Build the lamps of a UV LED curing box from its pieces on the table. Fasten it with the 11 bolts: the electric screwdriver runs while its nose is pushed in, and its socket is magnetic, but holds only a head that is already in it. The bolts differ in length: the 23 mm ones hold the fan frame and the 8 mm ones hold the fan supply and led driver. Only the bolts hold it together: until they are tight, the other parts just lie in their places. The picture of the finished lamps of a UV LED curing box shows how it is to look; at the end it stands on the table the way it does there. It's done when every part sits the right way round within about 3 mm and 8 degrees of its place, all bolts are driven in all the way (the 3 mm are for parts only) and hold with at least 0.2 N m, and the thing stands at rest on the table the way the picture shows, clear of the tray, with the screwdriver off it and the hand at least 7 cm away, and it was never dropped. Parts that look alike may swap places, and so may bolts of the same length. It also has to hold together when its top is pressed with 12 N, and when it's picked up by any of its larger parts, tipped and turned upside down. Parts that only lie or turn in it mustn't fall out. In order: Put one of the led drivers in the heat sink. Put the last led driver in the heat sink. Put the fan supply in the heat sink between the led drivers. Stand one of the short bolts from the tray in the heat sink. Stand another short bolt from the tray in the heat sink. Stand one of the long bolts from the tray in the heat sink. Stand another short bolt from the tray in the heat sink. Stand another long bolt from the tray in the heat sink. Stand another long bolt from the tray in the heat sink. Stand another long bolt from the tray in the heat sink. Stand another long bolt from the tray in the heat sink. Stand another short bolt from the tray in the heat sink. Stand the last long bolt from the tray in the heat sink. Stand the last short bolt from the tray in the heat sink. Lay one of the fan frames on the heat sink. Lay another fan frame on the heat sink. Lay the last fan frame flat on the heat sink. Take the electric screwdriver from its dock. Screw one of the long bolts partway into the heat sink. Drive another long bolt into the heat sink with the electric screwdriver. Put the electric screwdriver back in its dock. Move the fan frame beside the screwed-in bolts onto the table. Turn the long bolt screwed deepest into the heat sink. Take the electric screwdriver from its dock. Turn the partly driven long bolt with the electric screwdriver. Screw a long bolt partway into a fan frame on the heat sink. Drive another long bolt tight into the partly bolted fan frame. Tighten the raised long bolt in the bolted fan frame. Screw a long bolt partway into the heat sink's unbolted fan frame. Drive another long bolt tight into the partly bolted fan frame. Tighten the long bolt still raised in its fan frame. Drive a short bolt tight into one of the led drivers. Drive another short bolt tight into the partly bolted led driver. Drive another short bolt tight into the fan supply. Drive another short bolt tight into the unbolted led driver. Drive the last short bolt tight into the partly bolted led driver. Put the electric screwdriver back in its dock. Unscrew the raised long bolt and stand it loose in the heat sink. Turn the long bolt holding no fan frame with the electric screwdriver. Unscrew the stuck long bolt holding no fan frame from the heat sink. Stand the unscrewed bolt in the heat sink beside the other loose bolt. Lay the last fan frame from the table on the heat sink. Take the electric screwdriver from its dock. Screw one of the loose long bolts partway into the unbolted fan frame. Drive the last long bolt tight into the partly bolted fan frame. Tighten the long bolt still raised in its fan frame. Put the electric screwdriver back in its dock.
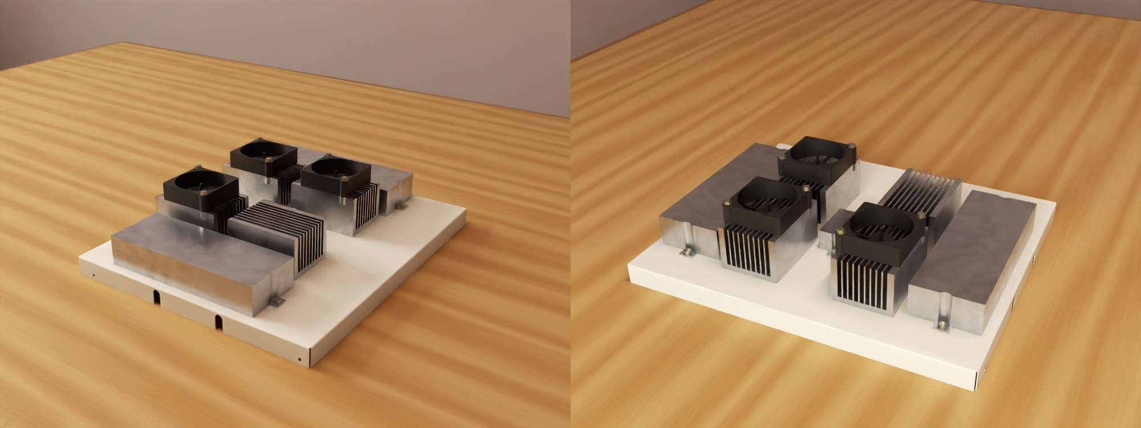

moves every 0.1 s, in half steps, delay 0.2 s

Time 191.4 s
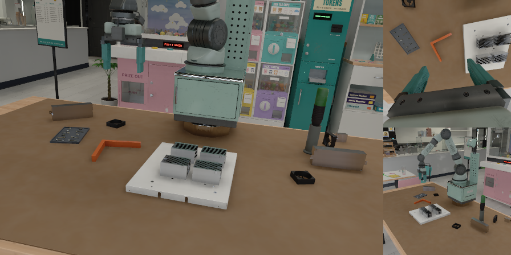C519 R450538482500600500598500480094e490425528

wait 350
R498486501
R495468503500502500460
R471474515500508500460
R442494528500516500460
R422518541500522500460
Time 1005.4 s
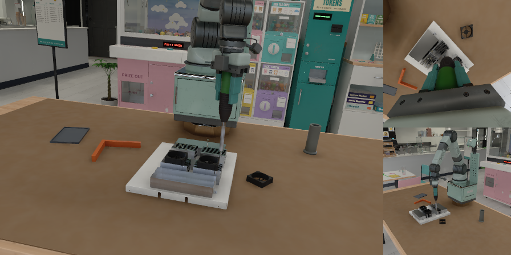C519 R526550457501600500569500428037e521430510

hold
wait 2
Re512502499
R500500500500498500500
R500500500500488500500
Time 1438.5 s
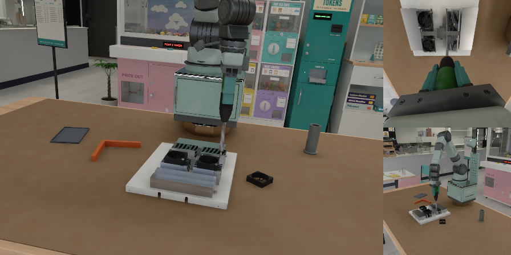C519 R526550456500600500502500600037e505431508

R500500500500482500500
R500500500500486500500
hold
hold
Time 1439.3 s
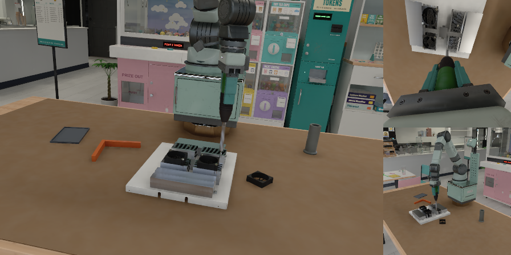C519 R526550456500600500488500599037e504432508

hold
hold
R500500500500496500500
R500500500500490500500
R500502500500484500500
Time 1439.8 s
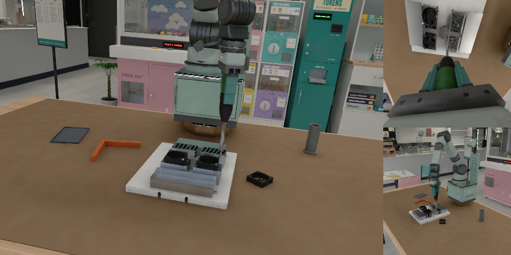C519 R526550456500600500487500599037e504432508

R500500500500482500500
R498500501500484500500
R498500501500486500500
hold
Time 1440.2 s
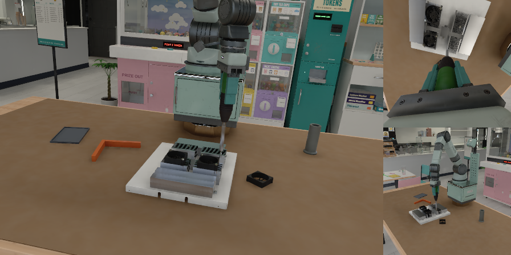C519 R526550456500600500476500597037e503432508

hold
hold
hold
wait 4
R500500500500496500500
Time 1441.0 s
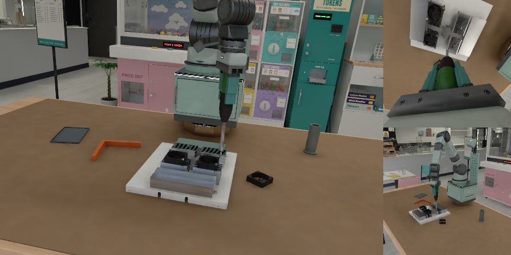C519 R526550457500600500473500596037e503432508

R500500500500492500500
R500500500500486500500
R500498500500482500500
R500500500500482500500
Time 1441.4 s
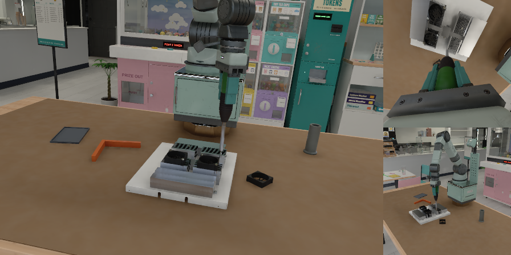C519 R526550457500600500468500595037e502432508

R500500500498486501500
R500500500500492500500
R500498500500496500500
hold
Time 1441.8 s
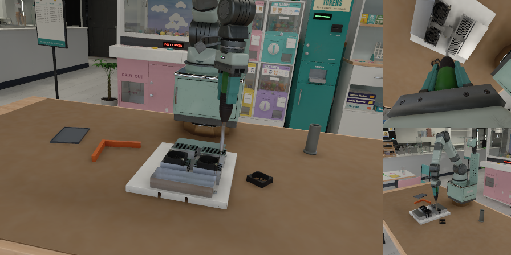C519 R526550457500600500459500591037e501432507

hold
hold
hold
hold
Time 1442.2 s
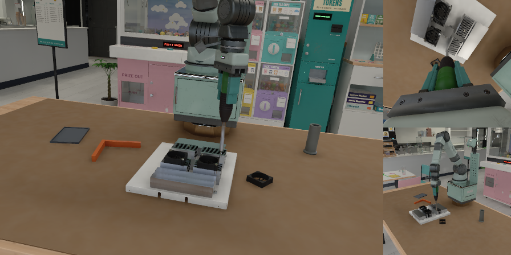C519 R526550457500600500458500591037e501432507

hold
R500500500500496500500
R500500500500490500500
R500500500500484500500
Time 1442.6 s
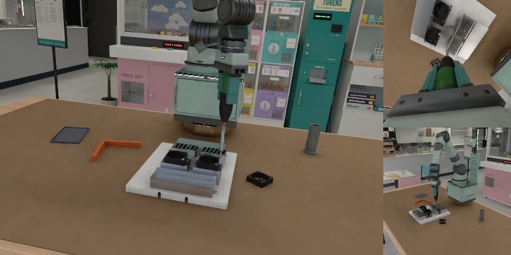C519 R526550457500600500457500590037e501432507

R500500500500482500500
R500500500500484500500
R500500500500488500500
R500500500500492500500
